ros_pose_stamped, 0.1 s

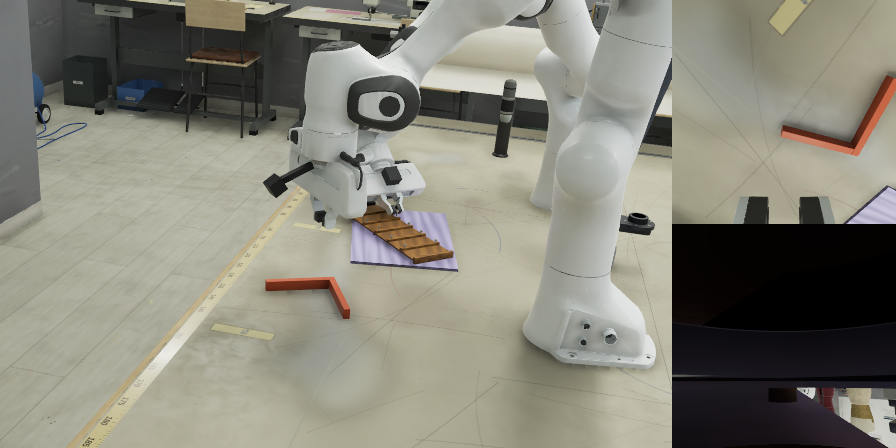R 436 -51 38, -53 58 -62, -74 -68 0, 6. L 481 470 200, 0 0 -100, 68 -74 0, 17. Camera 202 1715 701, 19 -91 -37, -97 -23 7
right_pose: {position: {x: 0.4357, y: -0.0513, z: 0.0377}, orientation: {x: -0.824, y: 0.362, z: 0.399, w: 0.175}}
right_gripper: {position: 0.0060}
left_pose: {position: {x: 0.4813, y: 0.4696, z: 0.2001}, orientation: {x: -0.932, y: -0.364, z: -0.001, w: 0.000}}
left_gripper: {position: 0.0165}

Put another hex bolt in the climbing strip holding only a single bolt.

right_pose: {position: {x: 0.4377, y: -0.0516, z: 0.0367}, orientation: {x: -0.824, y: 0.362, z: 0.399, w: 0.175}}
right_gripper: {position: 0.0000}
left_pose: {position: {x: 0.4812, y: 0.4697, z: 0.2001}, orientation: {x: -0.932, y: -0.364, z: -0.001, w: 0.001}}
